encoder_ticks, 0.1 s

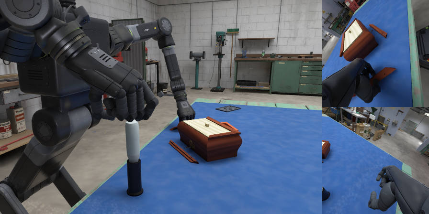R joints 55 91 -48 123 91 -54 27, 389 -327 275, -4 25 -97, 98 18 0, 20, tips 17 23 107, 17 72 107, 6 44 74, -10 40 66, -22 39 59. L joints -50 115 -16 105 46 16 19, 286 439 8, -1 12 -99, -64 77 10, 0, tips 19 -38 106, 19 -53 108, 7 -45 63, -10 -43 56, -22 -42 52. Torso joints 311. Base. Camera 593 -684 401, -35 91 -24, 93 35 -1
2676,3089,1497,3444,3088,1430,2357,20,17,23,107,17,72,107,6,44,74,-10,40,66,-22,39,59,1479,3355,1864,3241,2573,2227,2265,0,19,-38,106,19,-53,108,7,-45,63,-10,-43,56,-22,-42,52,311,0,0,2048

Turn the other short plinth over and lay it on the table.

2676,3089,1497,3444,3088,1430,2357,20,17,23,107,17,71,107,7,44,74,-10,40,65,-21,39,59,1461,3349,1880,3235,2571,2224,2263,0,19,-42,104,19,-49,106,7,-44,64,-10,-43,56,-21,-41,52,311,0,0,2048
